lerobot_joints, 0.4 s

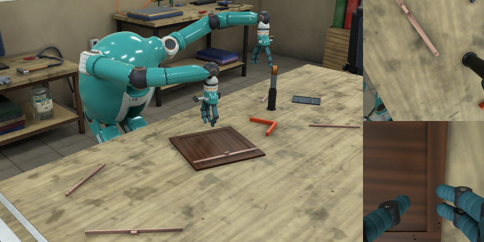R joints 117 25 -71 61 -92 93 80, 584 45 70, 0 0 -100, -95 32 0, 29, tips 0 -23 146, 12 22 146, -12 22 147. L joints 68 113 -37 75 -66 91 -27, 453 596 198, 11 -8 -99, 94 -31 12, 126, tips 0 75 145, 12 -74 147, -12 -74 147. Torso joints 354. Base. Camera 1701 -1177 813, -67 62 -41, 69 73 -1
{"right_j1.pos": 117.3, "right_j2.pos": 24.7, "right_j3.pos": -71.2, "right_j4.pos": 61.1, "right_j5.pos": -92.5, "right_j6.pos": 92.7, "right_j7.pos": 79.9, "right_grip.pos": 23, "right_thumb_x.pos": 0.0, "right_thumb_y.pos": -23.4, "right_thumb_z.pos": 145.6, "right_index_x.pos": 11.5, "right_index_y.pos": 22.2, "right_index_z.pos": 146.5, "right_middle_x.pos": -11.5, "right_middle_y.pos": 22.2, "right_middle_z.pos": 146.5, "left_j1.pos": 67.8, "left_j2.pos": 113.1, "left_j3.pos": -37.4, "left_j4.pos": 74.9, "left_j5.pos": -66.2, "left_j6.pos": 90.6, "left_j7.pos": -27.4, "left_grip.pos": 100, "left_thumb_x.pos": 0.0, "left_thumb_y.pos": 75.1, "left_thumb_z.pos": 145.4, "left_index_x.pos": 11.5, "left_index_y.pos": -74.1, "left_index_z.pos": 146.5, "left_middle_x.pos": -11.5, "left_middle_y.pos": -74.1, "left_middle_z.pos": 146.5, "t1.pos": 354.3, "forward.pos": 0.0, "left.pos": 0.0, "turn_left.pos": 0.0}

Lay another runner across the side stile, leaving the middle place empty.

{"right_j1.pos": 116.7, "right_j2.pos": 24.4, "right_j3.pos": -71.5, "right_j4.pos": 60.6, "right_j5.pos": -92.6, "right_j6.pos": 92.3, "right_j7.pos": 79.6, "right_grip.pos": 23, "right_thumb_x.pos": 0.0, "right_thumb_y.pos": -23.7, "right_thumb_z.pos": 145.8, "right_index_x.pos": 11.5, "right_index_y.pos": 21.6, "right_index_z.pos": 146.5, "right_middle_x.pos": -11.5, "right_middle_y.pos": 22.3, "right_middle_z.pos": 146.5, "left_j1.pos": 73.1, "left_j2.pos": 102.7, "left_j3.pos": -45.1, "left_j4.pos": 58.7, "left_j5.pos": -76.5, "left_j6.pos": 92.3, "left_j7.pos": -9.8, "left_grip.pos": 100, "left_thumb_x.pos": 0.0, "left_thumb_y.pos": 75.1, "left_thumb_z.pos": 145.4, "left_index_x.pos": 11.5, "left_index_y.pos": -74.1, "left_index_z.pos": 146.5, "left_middle_x.pos": -11.5, "left_middle_y.pos": -74.1, "left_middle_z.pos": 146.5, "t1.pos": 358.5, "forward.pos": 0.0, "left.pos": 0.0, "turn_left.pos": 0.0}
